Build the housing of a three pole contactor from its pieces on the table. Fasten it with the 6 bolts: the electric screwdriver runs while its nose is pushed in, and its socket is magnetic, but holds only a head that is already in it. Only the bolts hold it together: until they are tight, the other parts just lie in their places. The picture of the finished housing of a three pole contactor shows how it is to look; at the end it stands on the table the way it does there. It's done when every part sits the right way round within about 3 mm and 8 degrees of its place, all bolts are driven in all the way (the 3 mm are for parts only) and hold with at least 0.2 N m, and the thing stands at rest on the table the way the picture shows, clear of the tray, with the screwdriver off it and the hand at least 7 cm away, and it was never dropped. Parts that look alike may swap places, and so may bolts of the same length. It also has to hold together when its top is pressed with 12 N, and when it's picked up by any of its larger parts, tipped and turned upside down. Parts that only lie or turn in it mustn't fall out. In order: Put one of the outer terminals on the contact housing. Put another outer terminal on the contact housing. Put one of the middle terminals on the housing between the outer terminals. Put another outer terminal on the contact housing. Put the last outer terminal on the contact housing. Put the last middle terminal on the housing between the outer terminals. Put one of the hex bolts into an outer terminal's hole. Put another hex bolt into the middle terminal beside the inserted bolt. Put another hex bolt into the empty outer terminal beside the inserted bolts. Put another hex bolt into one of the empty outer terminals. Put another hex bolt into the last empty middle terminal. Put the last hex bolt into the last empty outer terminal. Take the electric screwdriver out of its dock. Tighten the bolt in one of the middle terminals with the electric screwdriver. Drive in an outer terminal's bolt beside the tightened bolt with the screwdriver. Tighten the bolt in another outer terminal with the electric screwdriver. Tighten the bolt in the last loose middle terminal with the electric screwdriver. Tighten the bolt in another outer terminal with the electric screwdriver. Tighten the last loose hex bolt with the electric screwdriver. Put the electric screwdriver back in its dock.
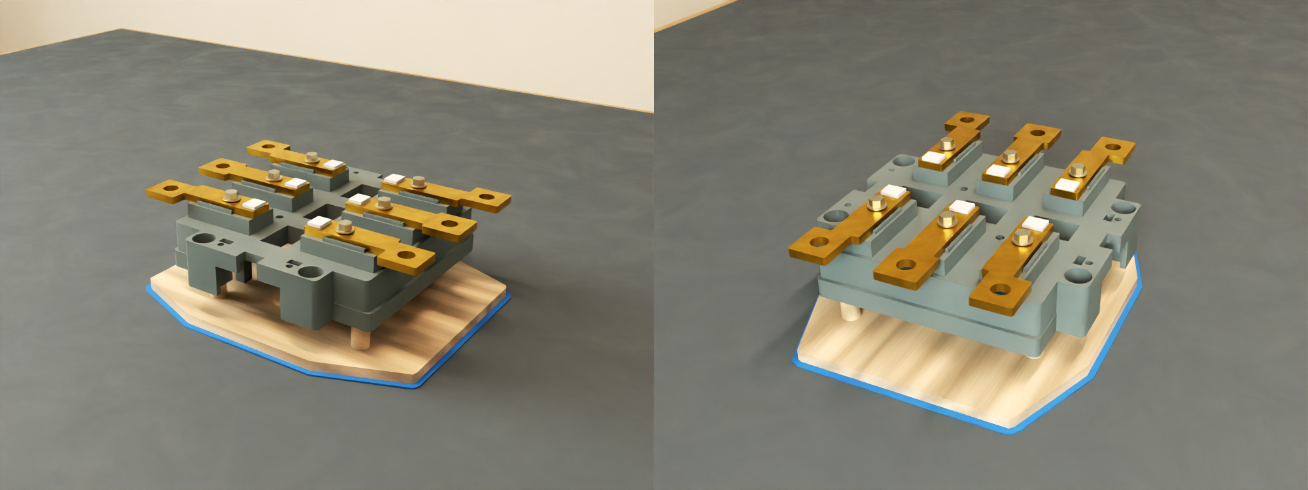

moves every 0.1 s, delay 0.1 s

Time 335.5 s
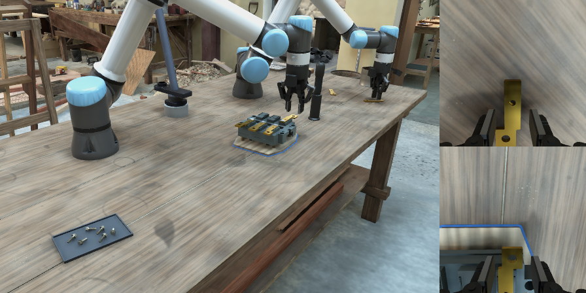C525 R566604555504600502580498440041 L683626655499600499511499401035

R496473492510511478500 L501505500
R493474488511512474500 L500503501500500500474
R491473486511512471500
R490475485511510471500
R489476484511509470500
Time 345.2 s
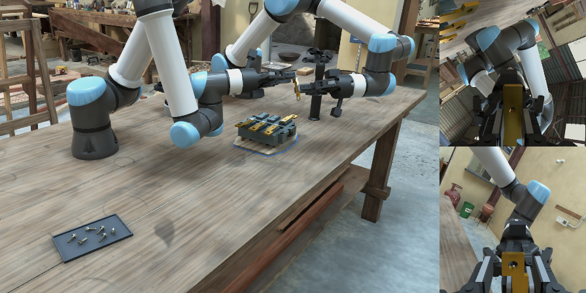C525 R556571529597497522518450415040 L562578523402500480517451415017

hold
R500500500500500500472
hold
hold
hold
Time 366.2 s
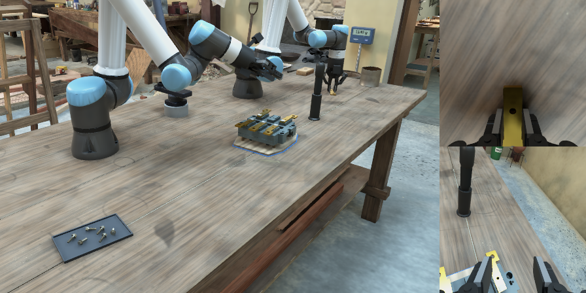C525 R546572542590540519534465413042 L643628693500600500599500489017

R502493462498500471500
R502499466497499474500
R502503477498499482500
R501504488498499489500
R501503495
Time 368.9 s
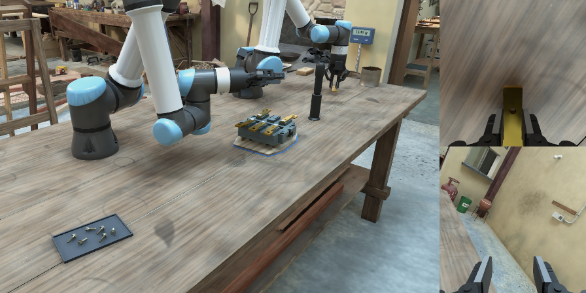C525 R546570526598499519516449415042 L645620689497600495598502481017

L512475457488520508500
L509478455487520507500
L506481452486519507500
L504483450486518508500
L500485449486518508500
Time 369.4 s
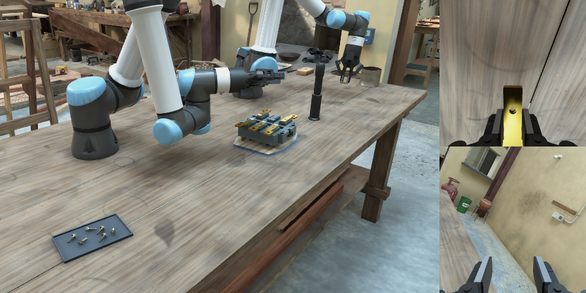C525 R546570526598499519516449415042 L650608665479595478584507446017

L496486448486517507500
L494487449487516507500
L493488449487516508500
L491489450487515508500
L490489450487514508500
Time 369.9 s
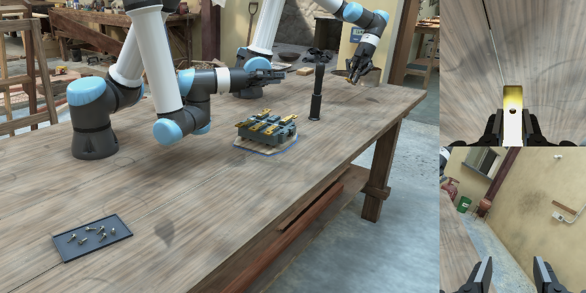C525 R546570526598499519516449415042 L647601640460586469565502424017

L488489450487514508500
L486489451487513508500
L484489452488512508500
L483488451488512508500
L481489452488511508500
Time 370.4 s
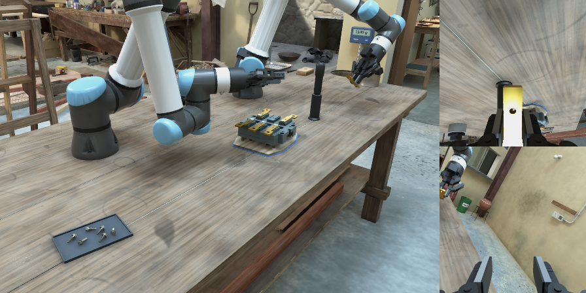C525 R546570526598499519516449415042 L638595611438570464542491410017

L479490452488511509500
L478491452488510509500
L478491454489509509500
L476491453489509509500
L475490453489509509500
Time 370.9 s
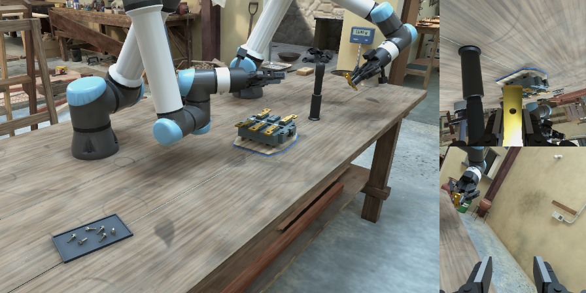C525 R546570526598499519516449415042 L626589586422553466526478406017

L475490455490508509500
L474490456491507510500
L471490457491506510500
L470490458491506509500
L468491459491505509500
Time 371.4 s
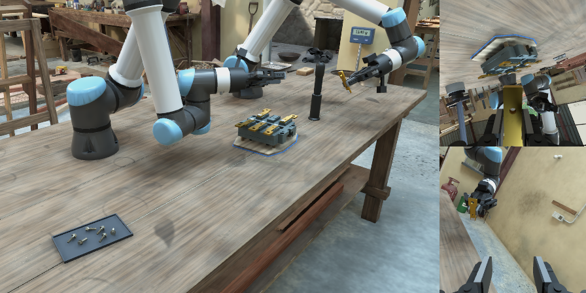C525 R546570526598500519516449415042 L613584565412536470518467407017

L467492461492505509500
L466493461493504509500
L466494463493504508500
L463495464494504508500
L461496466494503508500
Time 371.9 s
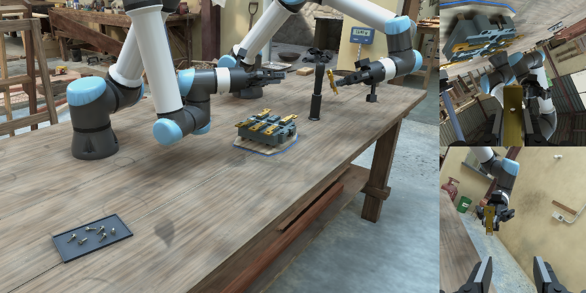C525 R546570526598499519516449415042 L595580545405519475515457411017

L461497468495502508500
L460497469496502507500
L458498471496502507500
L460499476497501506500
L467500483498501504500
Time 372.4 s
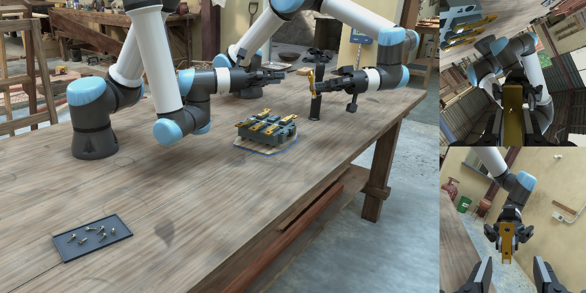C525 R546570526598499519516449415042 L571578527402504480516452414017

L476500490498500503500
R500500500 L487500496
L496500499
hold
hold
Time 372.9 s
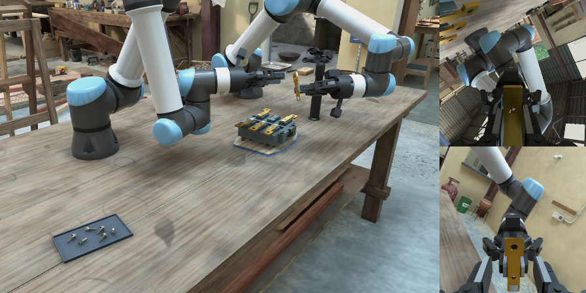C525 R546570526598499519516449415042 L562578523402500480518451415017

L500501500
hold
L500500500
hold
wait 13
R503500500
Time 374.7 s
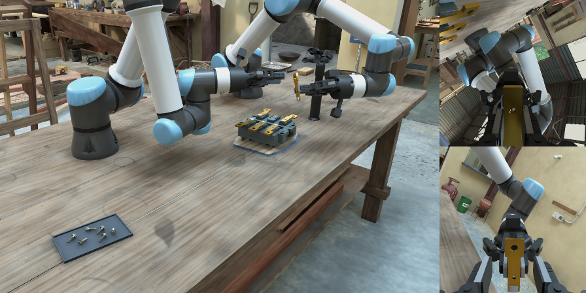C525 R546570526598499519516449415042 L562578523402500480518451415017

R508499501501499499500
R514499502501498499500
R519500503501498499500
R518500503501498499500
R515499503
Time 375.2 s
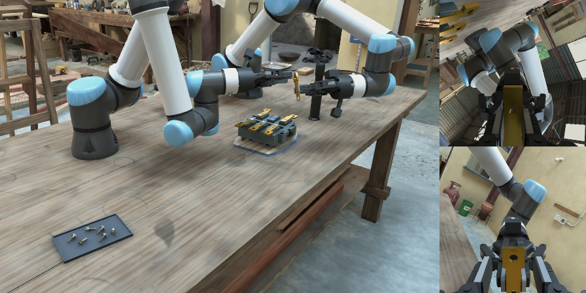C525 R554570527598497522518450415042 L562578523402500480517451415017

R510499502
R505500501500500499500
R502501500
hold
hold
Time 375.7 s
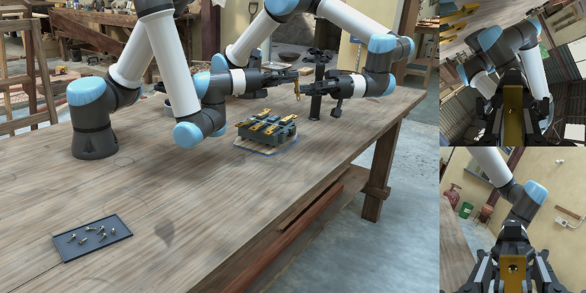C525 R557570527597497522518450415042 L562578523402500480518451415017

R500499501500500500472
hold
hold
hold
hold
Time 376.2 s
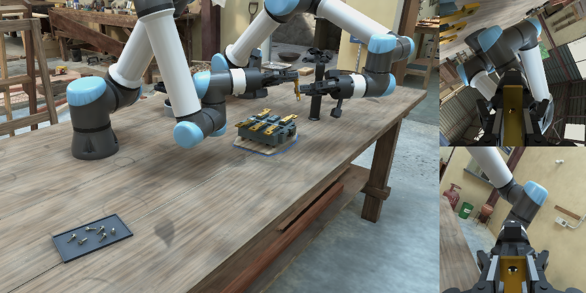C525 R557570527597497522517450415025 L562578523402500480517451415017

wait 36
L500500500500500500517
hold
hold
hold
hold
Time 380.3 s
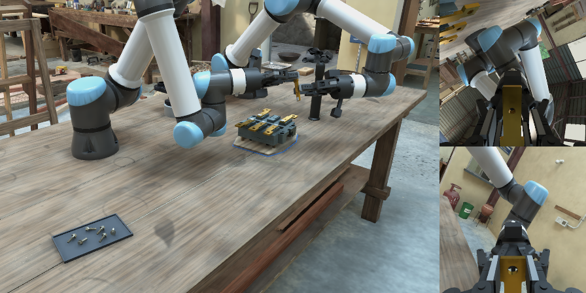C525 R557570527597497522518450415025 L562578523402500480517450415035

L502500500
L505499501
R498500500500500501500 L510497504500501499500
R496500500500500502500 L516494506499502498522
R495501506501501507500 L518485511497504494500
R495502514502502513500 L517476517494507489500
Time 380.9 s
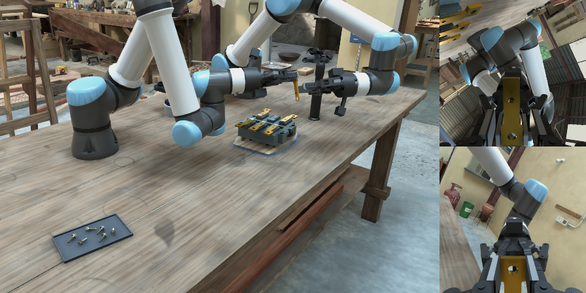C525 R556570528598499522519451415025 L568576525402502482515449415058

R498506522501502520500 L513468525493510484500
R500511529500502526500 L512467531493511481500
R500517531499501530500 L512469536493511478500
R500521530496500532500 L514474541494510476500
R500523529494499533500 L515479544496509474500
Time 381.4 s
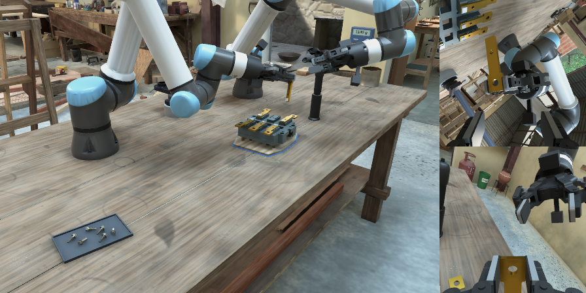C525 R556575539592532520532462413025 L574562539404528496486439422057

R499523528492497534500 L515484545497507473500
R498523526490495533500 L515489546497506472500
R498523524488493532500 L516493548498505471500
R497524522488491531500 L516498549500503471500
R497526521487490530500 L518501551500501469500
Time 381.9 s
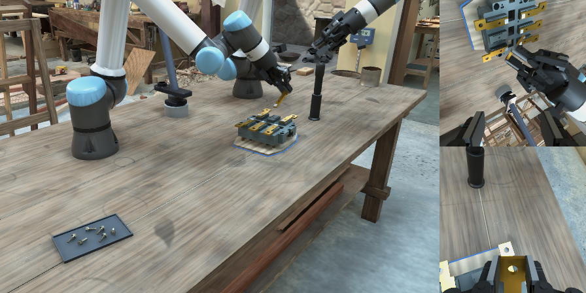C525 R557589555551584516559479422025 L584554566431572503447452430057

R498526517487489528500 L519506550500499468500
R498526514487488527500 L519509550500497468500
R498524510490489521500 L518514546501496469500
R498522507493492515500 L516516542501495470500
R499516503496496508500 L512516531500495476500
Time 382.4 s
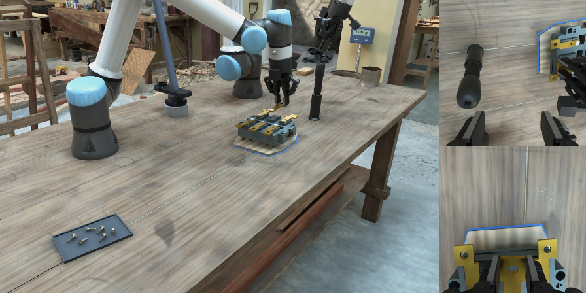C525 R556603562506600502579496439025 L595560591478598501433485428057

R499510501 L507513520500496482500
R500504499500500501500 L503509510501498490500
R500502500
hold
L500500500500500499500
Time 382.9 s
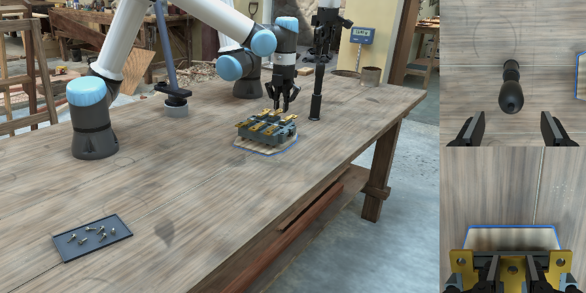C525 R556607563501600500581500441025 L598565598499600500435499424057

hold
hold
hold
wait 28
R500501500
R500502501
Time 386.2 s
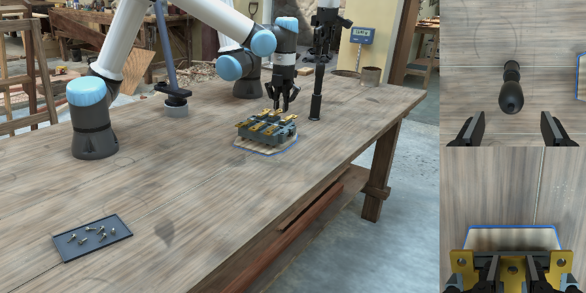C525 R556607563501600500581500441025 L598565598500600500435499424057

R500504501501500500500
R500505501
R500505500
R500503500
R500503500
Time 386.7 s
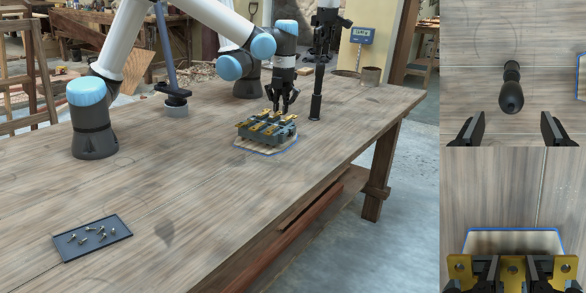C525 R556609563501600501581500441025 L598565598500600500435499424057

hold
hold
hold
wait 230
R500501500500500500514
R500501500500500500511
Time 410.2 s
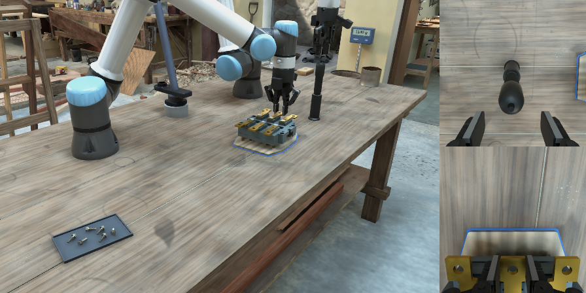C525 R556610563501600501581500441033 L598565598500600500435499424057

hold
hold
R500498500
R500497500
R500492500
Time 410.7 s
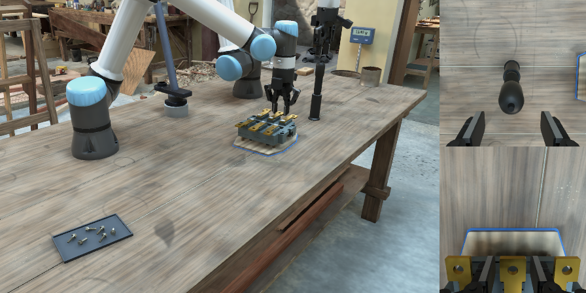C525 R556609563501600501581500441036 L598565598500600500435499424057

R500486498
R497481491499499499486
R493481481498499497500
R488484470497498496500
R483489461496497495500
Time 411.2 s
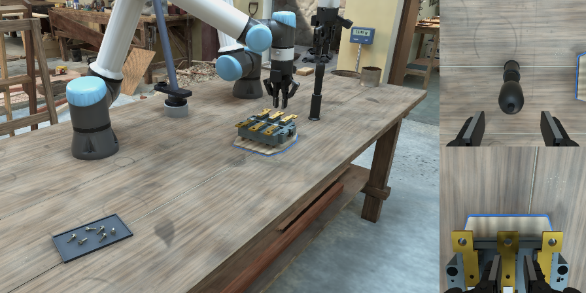C525 R553601555505600498582495442022 L598565599499600500435499424057

R480493455495497494500
R478495453495497495500
R478496453494497496500
R477497454493498496500
R476498455493498496500
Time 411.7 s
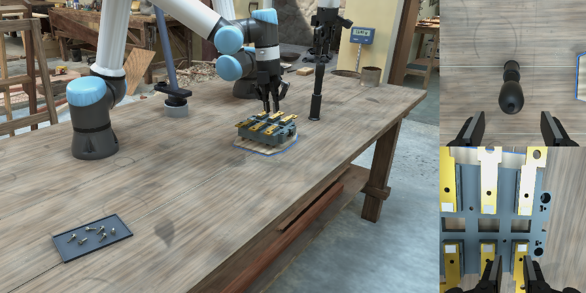C525 R540598531514598489584482448022 L598565598499600499435499424057

R474498454492498497500
R473499454492498498500
R474501457492498498500
R473502457491498498500
R472501457491499499500
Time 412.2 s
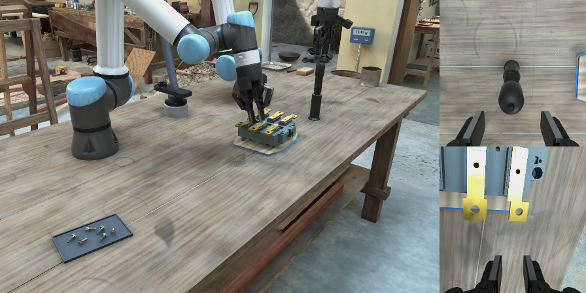C525 R525598507520595477584471455022 L598565598499600500435499424057

R470501456491499500500
R470502457491499501500
R469502458491499501500
R469501459491500501500
R467501460490500502500
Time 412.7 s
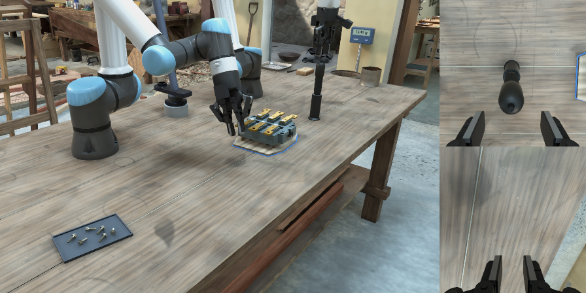C525 R510598486520591464585466461022 L598565599499600500435499424057

R466501461490500503500
R465502461490500503500
R465503462491501504500
R463504463491501505500
R464503463491501505500
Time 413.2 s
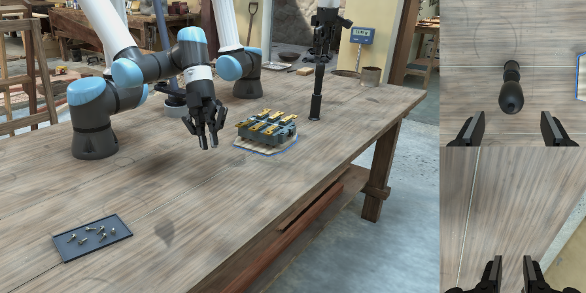C525 R489599464515585449588465467022 L598565599499600500435499424057

R463504463491501505500
R462504464491502506500
R461504465490502507500
R461503466491502508500
R459504466492503508500
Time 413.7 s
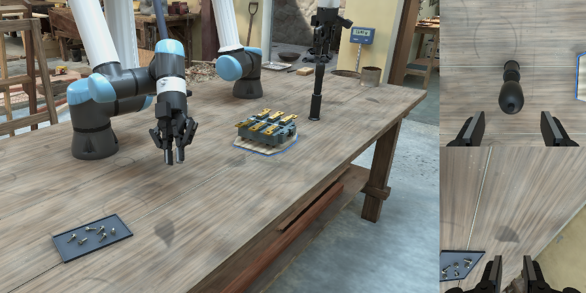C525 R470601447506578437590469470022 L598565598500600500435499424057

R459505466492503508500
R459507467492504509500
R458510467492504510500
R457511468492504511500
R458513470493504512500
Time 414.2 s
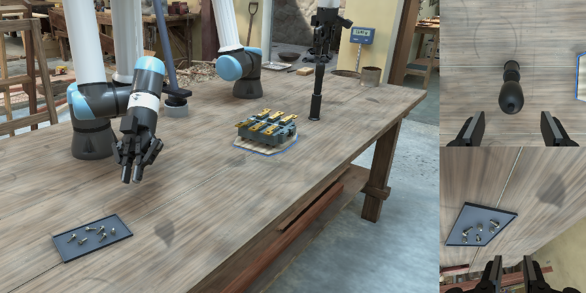C525 R444605429488567427593482468022 L598565599500600499435499424057

R459515473494505512500
R460519475494506512500
R465520480495505511500
R472520485496504509500
R482514490497503507500
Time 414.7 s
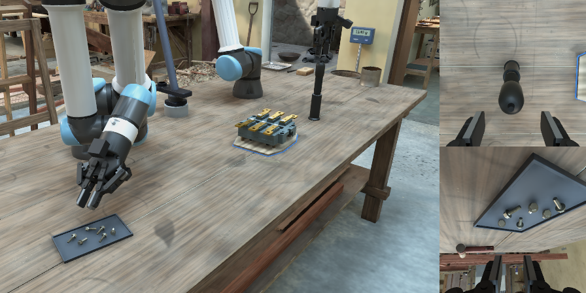C525 R426613419471559424592497462022 L598565599500600499435499424057

R491508494498502504500
R497504497
hold
hold
hold
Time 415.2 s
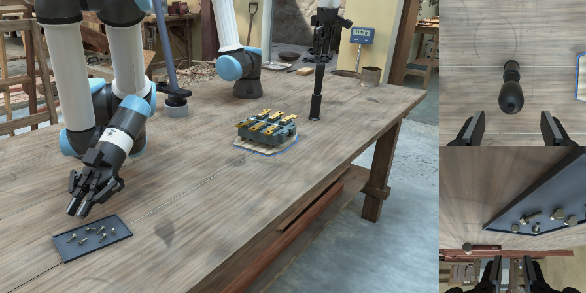C525 R422616417466555424591500460022 L598565598500600500435499424057

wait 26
R500500500500500500494
R500504498500501500500
R499508495
R498513491500502500504
R497517489500502500500
